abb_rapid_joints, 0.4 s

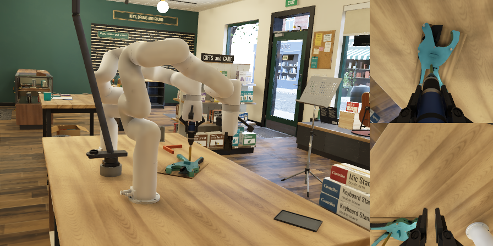R joints 10 -18 -10 139 -3 58 47, 431 -331 961, 1 0 -100, -70 -71 0, 14. L joints -60 -42 88 112 44 75 73, 406 -16 969, 0 0 -100, -87 50 0, 35. Camera -349 -1552 1293, 42 89 -17, 91 -41 6
T_ROB_R: MoveAbsJ [10.0,-17.6,-9.5,139.3,-3.5,57.9,47.4], vmax, fine, tool0;
T_ROB_R: g_MoveTo 13.5;
T_ROB_L: MoveAbsJ [-60.1,-41.9,87.9,111.6,43.6,75.4,73.4], vmax, fine, tool0;
T_ROB_L: g_MoveTo 34.6;

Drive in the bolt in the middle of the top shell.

T_ROB_L: MoveAbsJ [-60.3,-42.2,88.6,112.2,44.1,74.7,73.2], vmax, fine, tool0;
T_ROB_L: g_MoveTo 20.4;
